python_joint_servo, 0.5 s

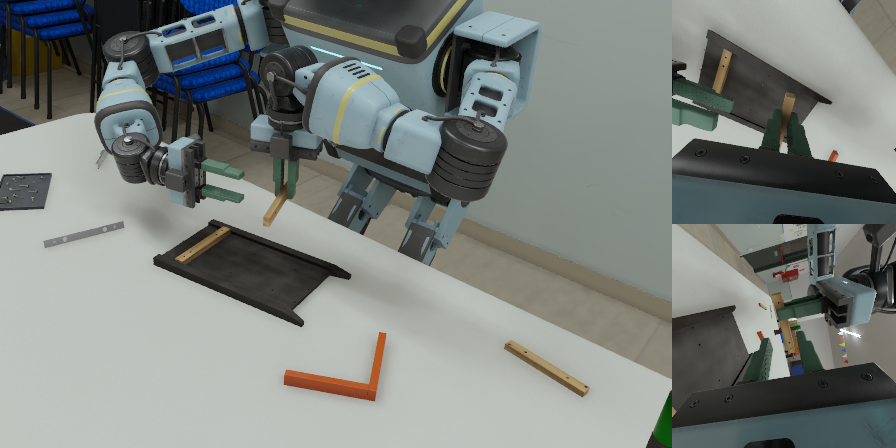R joints 101 37 -94 93 -4 49 -19, 465 4 905, -27 96 0, 1 0 100, 34. L joints 115 27 -78 116 90 -101 -66, 421 79 911, -1 1 -100, -43 90 1, 10. Torso joints 355. Base. Camera 1223 771 1461, -70 -51 -50, -62 78 8
right.servo_j([1.769, 0.653, -1.638, 1.619, -0.066, 0.855, -0.329])
right.gripper.move(0.034)
left.servo_j([2.007, 0.476, -1.358, 2.021, 1.569, -1.765, -1.158])
left.gripper.move(0.010)
torso.move(0.355)
base.move(0.000, 0.000, 0.000)

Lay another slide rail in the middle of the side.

right.servo_j([1.772, 0.656, -1.638, 1.622, -0.068, 0.854, -0.330])
left.servo_j([2.065, 0.362, -1.410, 1.961, 1.590, -1.722, -1.286])
left.gripper.move(0.000)
